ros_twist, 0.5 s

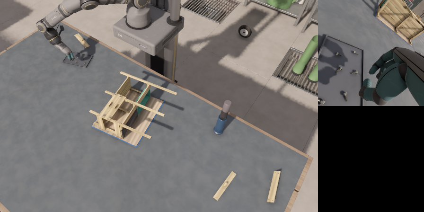R 410 -224 36, -9 2 -100, 15 99 1, 5, tips 15 27 91, 15 52 92, 5 37 62. Base. Camera 1060 824 1138, -49 -33 -81, -57 82 1

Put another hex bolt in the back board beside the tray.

twist: {linear: {x: -0.012, y: 0.014, z: -0.033}, angular: {x: -0.01, y: -0.01, z: 0.15}}
gripper: {position: 0.005}
thumb: {thumb_x: 0.000, thumb_y: 0.000, thumb_z: 0.000}
index: {index_x: 0.000, index_y: 0.000, index_z: 0.000}
middle: {middle_x: 0.000, middle_y: 0.000, middle_z: 0.000}
cmd_vel: {linear: {x: 0.000, y: 0.000}, angular: {z: 0.000}}
